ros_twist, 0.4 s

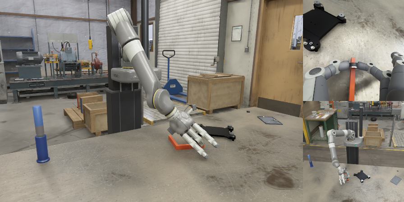R 663 49 24, 29 61 -73, 94 -31 12, 18, tips 0 -22 158, 30 111 167, 0 19 160, -30 111 168. Base. Camera 1360 -598 426, -85 48 -22, 49 87 0

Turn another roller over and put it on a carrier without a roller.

twist: {linear: {x: -0.003, y: -0.006, z: 0.005}, angular: {x: -0.66, y: 0.36, z: -0.08}}
gripper: {position: 0.003}
thumb: {thumb_x: 0.000, thumb_y: 0.000, thumb_z: 0.000}
index: {index_x: 0.000, index_y: 0.000, index_z: 0.000}
middle: {middle_x: 0.000, middle_y: 0.000, middle_z: 0.000}
ring: {ring_x: 0.000, ring_y: 0.000, ring_z: 0.000}
cmd_vel: {linear: {x: 0.000, y: 0.000}, angular: {z: 0.000}}
